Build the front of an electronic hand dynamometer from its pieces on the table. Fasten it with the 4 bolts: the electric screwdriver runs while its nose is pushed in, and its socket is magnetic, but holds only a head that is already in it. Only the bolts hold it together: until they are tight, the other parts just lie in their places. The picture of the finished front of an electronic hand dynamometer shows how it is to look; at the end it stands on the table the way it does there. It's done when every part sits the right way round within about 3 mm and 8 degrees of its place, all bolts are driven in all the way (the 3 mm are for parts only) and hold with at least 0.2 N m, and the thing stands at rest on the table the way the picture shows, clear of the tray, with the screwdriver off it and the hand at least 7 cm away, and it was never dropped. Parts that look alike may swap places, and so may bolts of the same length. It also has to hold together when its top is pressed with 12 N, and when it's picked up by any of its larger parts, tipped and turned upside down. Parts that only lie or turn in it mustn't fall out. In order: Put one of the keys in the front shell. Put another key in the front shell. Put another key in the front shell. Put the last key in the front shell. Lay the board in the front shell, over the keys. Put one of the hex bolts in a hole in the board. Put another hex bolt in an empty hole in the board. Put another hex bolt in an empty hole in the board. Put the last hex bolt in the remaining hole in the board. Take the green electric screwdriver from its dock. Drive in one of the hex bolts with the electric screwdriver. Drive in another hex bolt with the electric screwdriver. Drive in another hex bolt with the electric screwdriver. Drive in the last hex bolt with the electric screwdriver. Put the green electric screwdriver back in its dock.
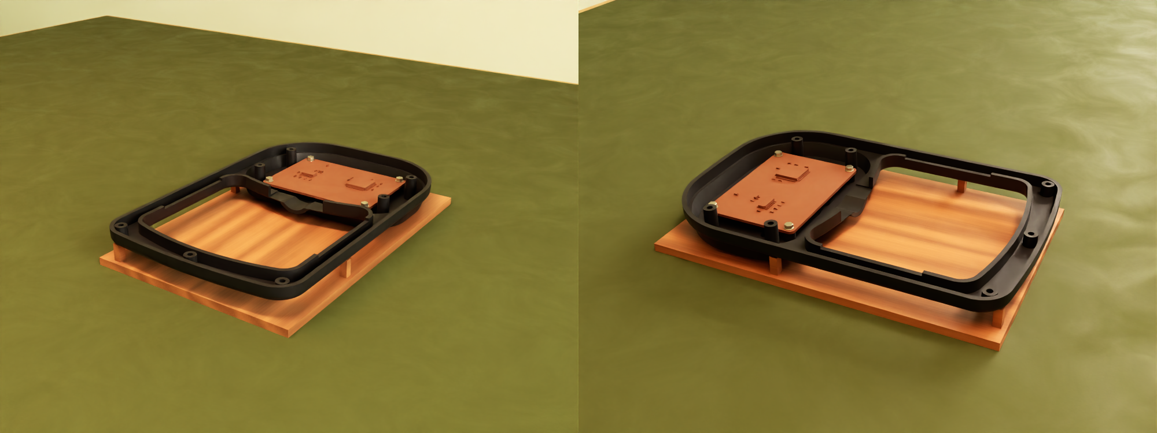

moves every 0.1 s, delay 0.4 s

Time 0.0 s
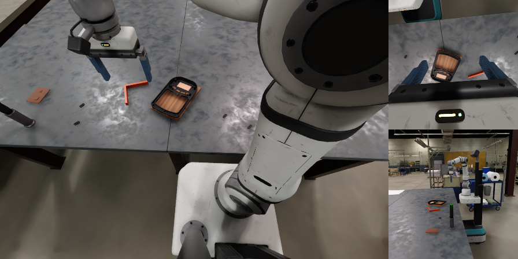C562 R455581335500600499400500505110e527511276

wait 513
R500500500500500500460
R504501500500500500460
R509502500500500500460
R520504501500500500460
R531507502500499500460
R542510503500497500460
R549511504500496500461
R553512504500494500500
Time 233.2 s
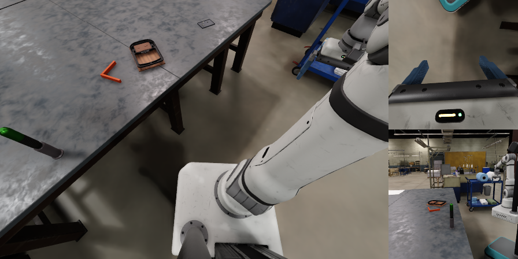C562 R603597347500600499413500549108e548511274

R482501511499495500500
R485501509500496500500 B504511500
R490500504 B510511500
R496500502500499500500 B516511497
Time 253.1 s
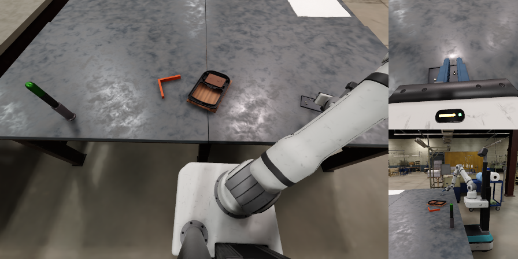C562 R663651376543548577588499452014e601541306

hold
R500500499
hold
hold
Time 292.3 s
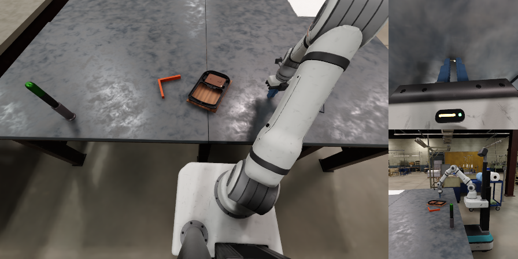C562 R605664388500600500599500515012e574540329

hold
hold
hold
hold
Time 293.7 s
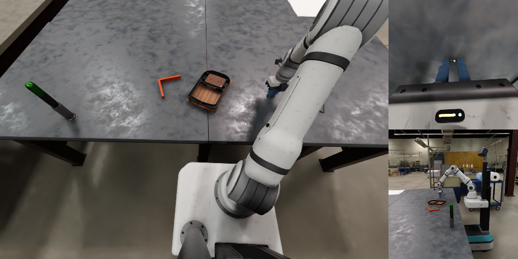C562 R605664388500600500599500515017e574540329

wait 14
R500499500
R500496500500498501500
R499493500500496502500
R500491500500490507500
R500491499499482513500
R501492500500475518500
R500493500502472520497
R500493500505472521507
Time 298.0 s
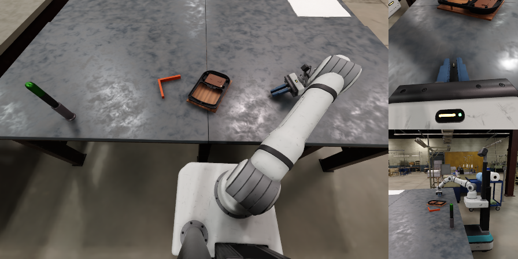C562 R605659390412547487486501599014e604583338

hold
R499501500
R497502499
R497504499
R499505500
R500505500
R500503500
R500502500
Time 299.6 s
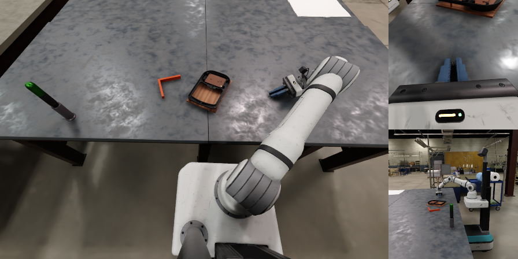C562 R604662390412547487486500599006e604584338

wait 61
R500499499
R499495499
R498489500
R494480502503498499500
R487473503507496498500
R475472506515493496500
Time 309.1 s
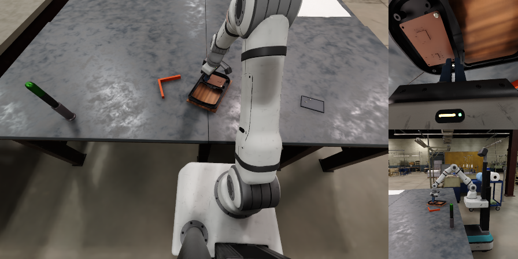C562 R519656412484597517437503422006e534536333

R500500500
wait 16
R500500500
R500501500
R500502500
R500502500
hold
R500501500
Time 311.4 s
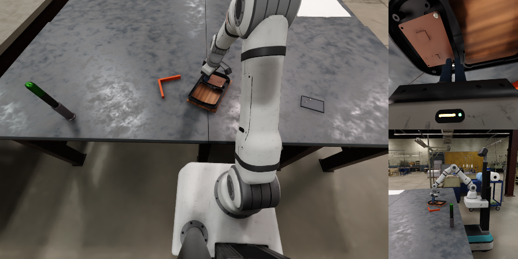C562 R519656412484597516437503422006e534537334

hold
R500501500
R500501499
R500502499
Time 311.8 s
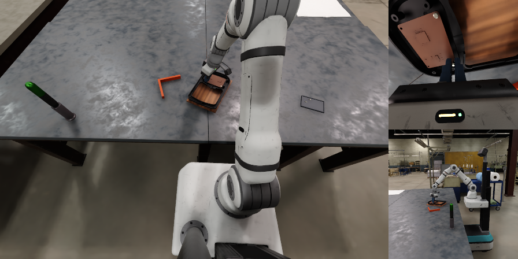C562 R519657412484597516437503422006e534537334

hold
hold
R500502499
hold
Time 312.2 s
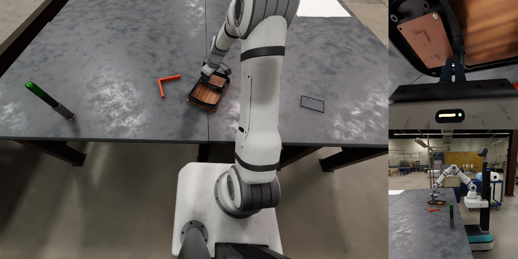C562 R519658412484597517437503422006e534537334

hold
hold
hold
hold
hold
hold
hold
hold
hold
hold
hold
hold
hold
hold
hold
hold
hold
R500501499
hold
hold
R500502499
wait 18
R500501500
R500499500
hold
R500500500
hold
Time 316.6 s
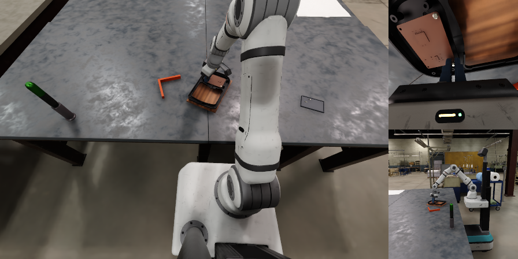C562 R519658412484597517437503422006e534537334

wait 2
R500500499
hold
R501500499
hold
R501500501
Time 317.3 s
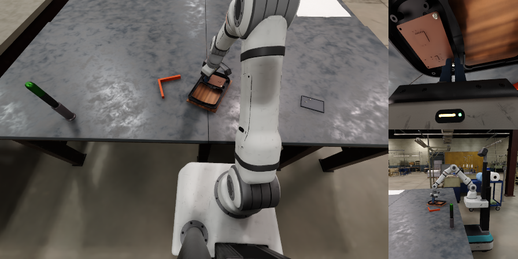C562 R519658412484597516437503422006e534537334

hold
R499501500
hold
R499502500
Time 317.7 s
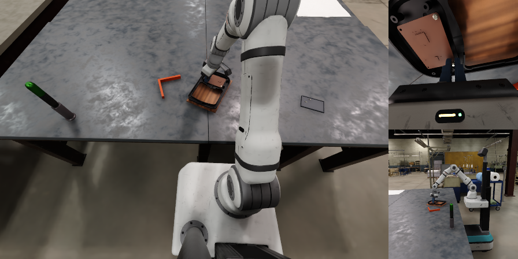C562 R519658412484597516437503422006e535537334

R500502500
hold
hold
hold
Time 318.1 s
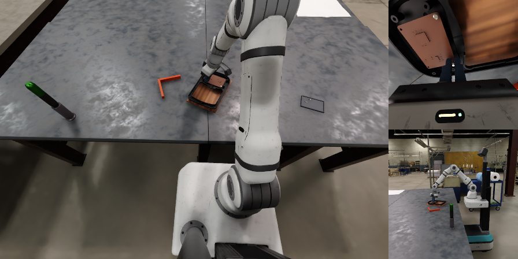C562 R519658412484597517437503422006e534537334

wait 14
R500502500500500500514
R500502500500500500504
hold
hold
hold
R500500500
hold
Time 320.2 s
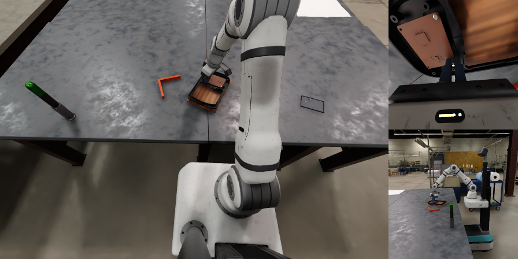C562 R519658412484597517437503422012e535537334

hold
hold
hold
hold
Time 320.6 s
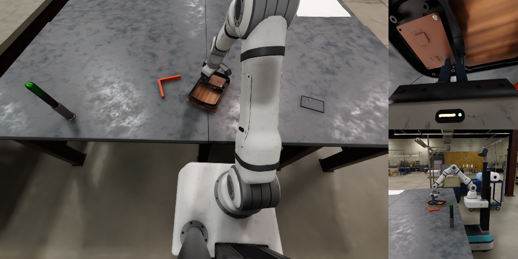C562 R519658412484597517437503422009e534537334

hold
hold
hold
hold
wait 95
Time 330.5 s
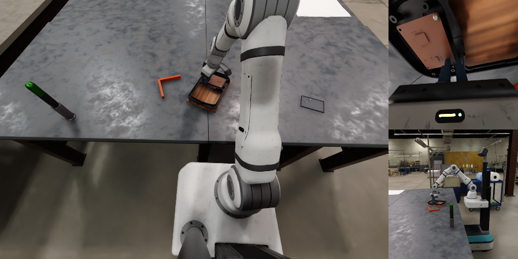C562 R519658412484597517437503422009e534537334

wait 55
R500500500500500500503
hold
R500499500
R500498500499502498500
R500497500496504496500
R499498500494505495500
R499499501493505495500
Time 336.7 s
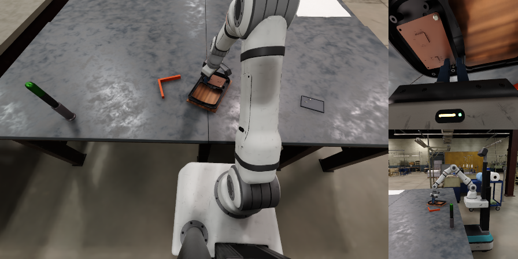C562 R519658412484597517437503422012e534537334

R499501501493505495500
R498501501494505495500
R499501501495504496500
R499501500497503497500
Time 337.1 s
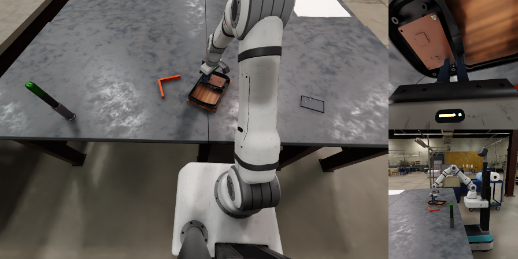C562 R519657412491599510432501426012e532539336

R500501500498502498500
hold
hold
hold
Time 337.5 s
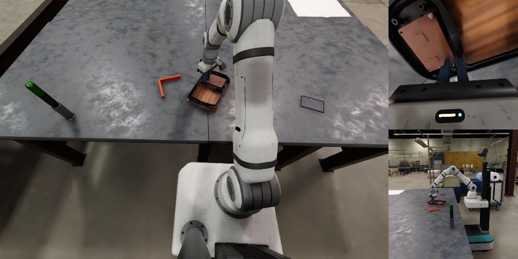C562 R518658412497600503428500431012e530541338

hold
hold
hold
hold
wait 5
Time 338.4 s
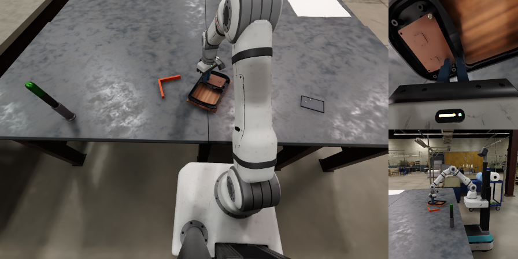C562 R518658413498600502427500431012e530542338

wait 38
R499500500
R499501500
hold
R500501500
hold
R500501500
R500501500500500500487
hold
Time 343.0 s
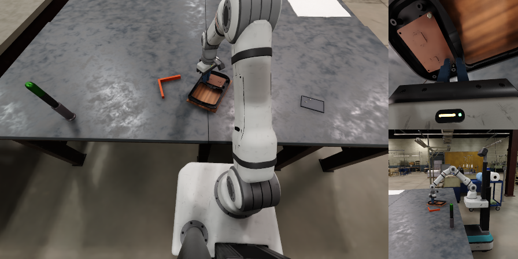C562 R518658413498600502427500431012e530542339

hold
hold
hold
hold
hold
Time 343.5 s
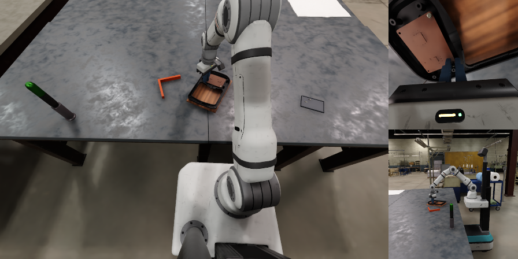C562 R518659413498600502427500431006e530542339

hold
hold
hold
hold
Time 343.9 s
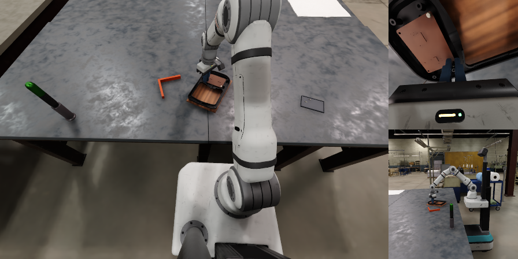C562 R518659413498600502427500431006e530542339

hold
hold
hold
hold
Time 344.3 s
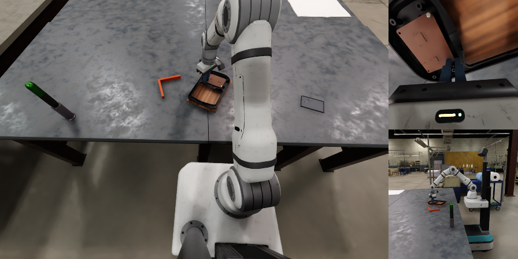C562 R518659413498600502427500431006e530542339

hold
hold
hold
hold
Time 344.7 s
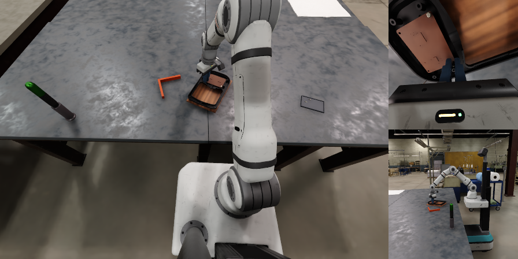C562 R518659413498600502427500431006e530542339

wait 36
R500496499
R500491499
R499483500500497499500
R498477502501492498500
R493477505501482496500
R488482509501472494500
R483489513501465492500
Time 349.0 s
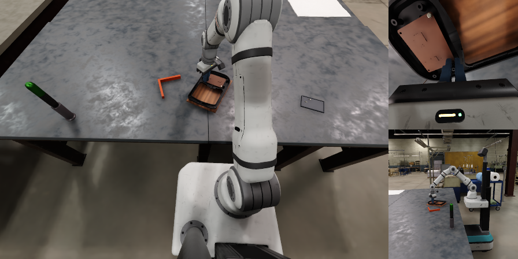C562 R518656412498600502428500431006e530541337

R481496514501463492500
R481501514500463491500
R481505515499463490500
R482509514498463490500
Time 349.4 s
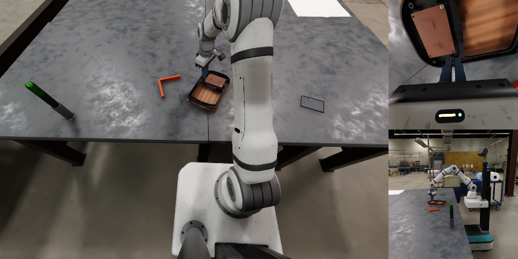C562 R515648415503600504452505412006e526540336

R485513512498463490500
R488518509497466491500
R490521507497472492500
R493523504498482494500
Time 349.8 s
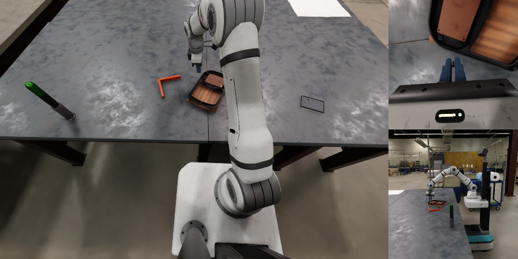C562 R507649421514599507506507400006e519545339

R496522503499491497500
R499517501
R500510500
R500504500
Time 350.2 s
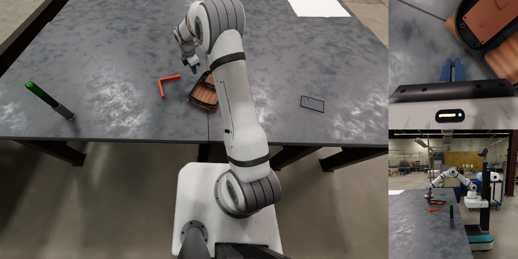C562 R502657425522597511549499413006e514552343

R500502500
R500502500
hold
hold
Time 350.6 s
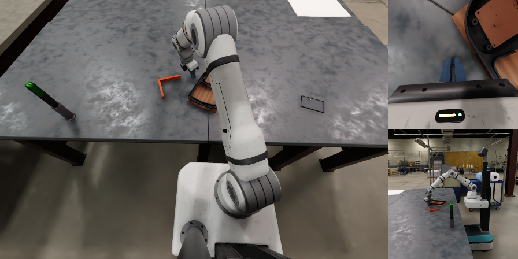C562 R501663426523597511553498415006e513555345

hold
hold
hold
hold
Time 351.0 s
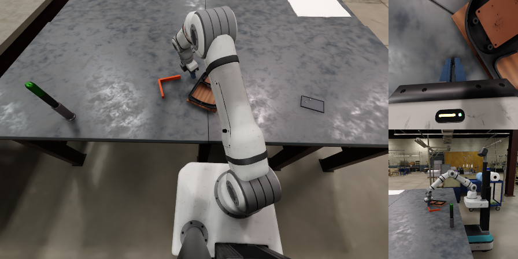C562 R501663426523597511553498415006e513555345

hold
hold
hold
hold
hold
R500501499500500500514
R500501499500500500507
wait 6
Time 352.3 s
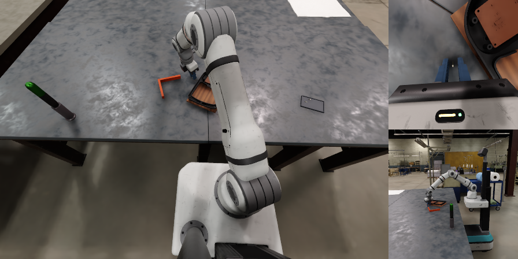C562 R501664425523597511553497415013e513555345

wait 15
R500496500501500499500
R500493501502500497500
R500491500506501491500
R500491500509501485500
R500490499512502480500
R500490499514502477500
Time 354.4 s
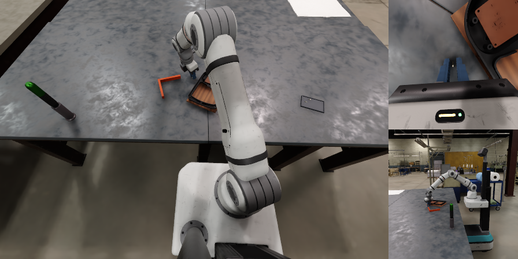C562 R502663425524596512553498415013e513555345

R499491500515502476500
R498491500515502477500
R497492499514502478500
R496494498514501479500
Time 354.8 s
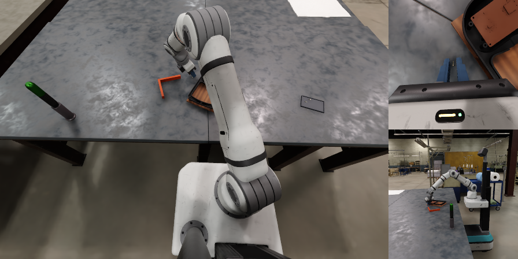C562 R502659425549583526550497414013e505555342

R497501498511500484500
R498509499507500489500
R500511500
R500509500
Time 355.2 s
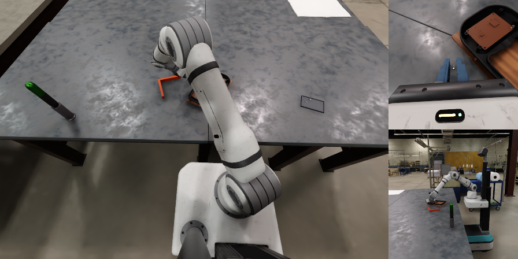C562 R501655425570561538548499412013e495562341

R501504499
hold
hold
R500500500
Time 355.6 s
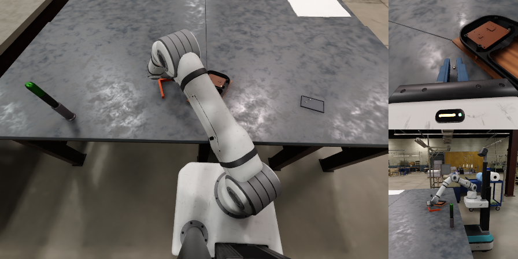C562 R500659425577547542548500412013e491568342

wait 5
R501501501
R502503501
R502505501
R501505500
R500504500
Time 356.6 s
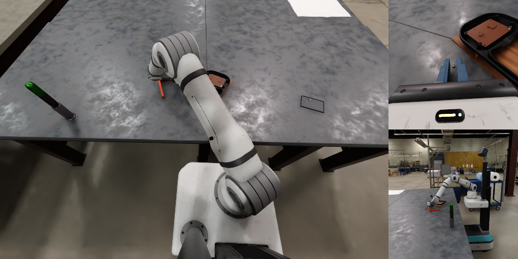C562 R500659425577547542548500412013e491568343

R500502499
R500501499
R500501500
R500501500500500500487
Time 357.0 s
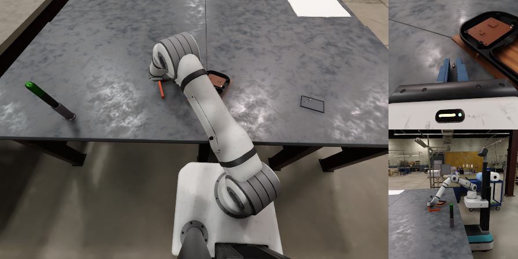C562 R501661425577547542548500412013e491569343

hold
hold
hold
hold
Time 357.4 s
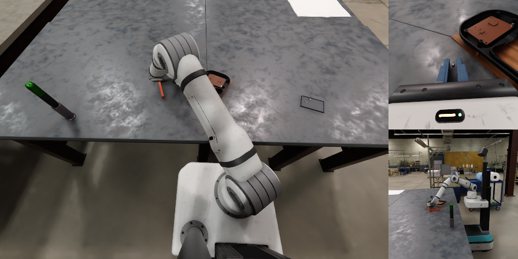C562 R501662425577547542548500412013e491570343

hold
hold
hold
hold
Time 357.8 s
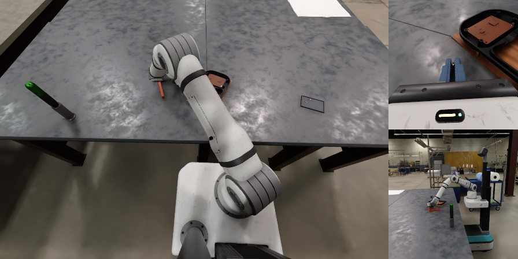C562 R501662425577547542548500412006e491570343

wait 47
R500498500
R500493500
R501488499501501503500
R502483498502503509500
R503480498503505516500
R505481497504507523500
R507484495504510528500
R509486494503512529500
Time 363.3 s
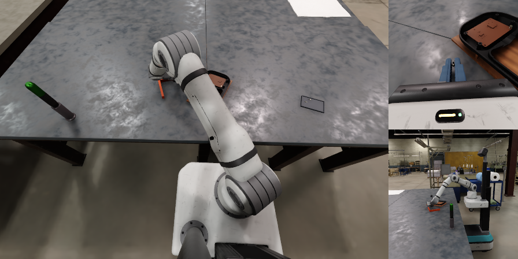C562 R501658425575551542546504411006e493565342

R510488493501512529500
R511490492500513528500
R512491492499514528500
R513494492498515527500
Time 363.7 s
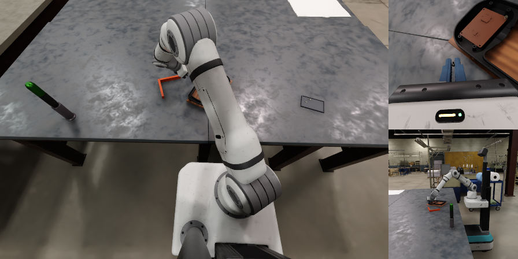C562 R504651423558573536529524407006e503550337

R514496491497516527500
R514498491496516526500
R514499491495516525500
R513501491493516524500
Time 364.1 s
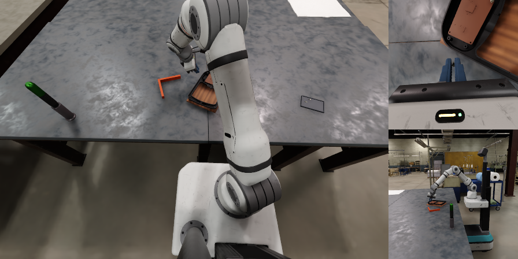C562 R508647420531591527498529404006e516539333

R514504490492515523500
R515509490492513520500
R514514491494510514500
R508519494497505507500
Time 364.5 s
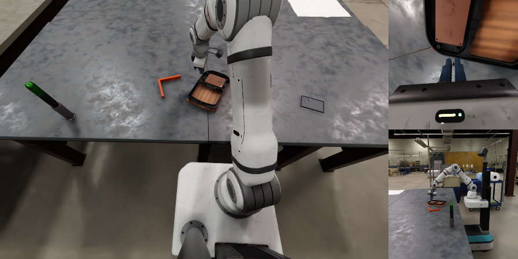C562 R514647416501599517467516407006e528535331

R503518497
R501513498
R501506499
R500503499
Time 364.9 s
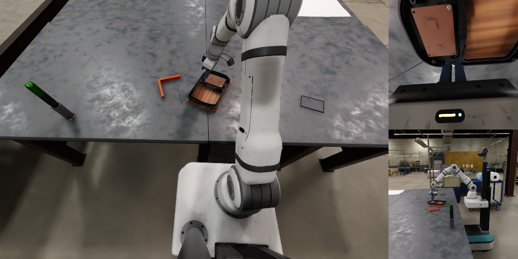C562 R519652412482598510452500412006e535537334

hold
R500501500
hold
hold
